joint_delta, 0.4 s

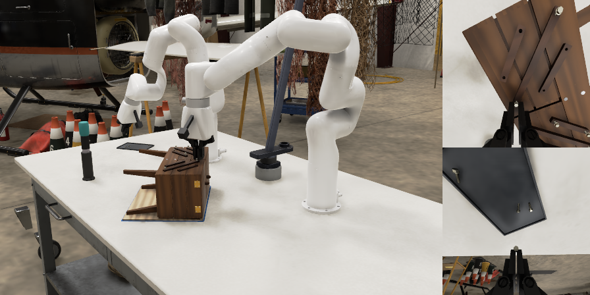R joints -14 10 -47 148 32 1 -7, 233 -761 83, 11 -41 -91, 99 12 7, 2. L joints 84 -15 -41 137 -12 55 -102, 360 72 184, 1 -1 -100, 47 -88 1, 6. Camera 1191 1366 635, -56 -78 -27, -81 58 -2

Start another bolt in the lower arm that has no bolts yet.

R502500498501499499501498 L517491484499489511334494
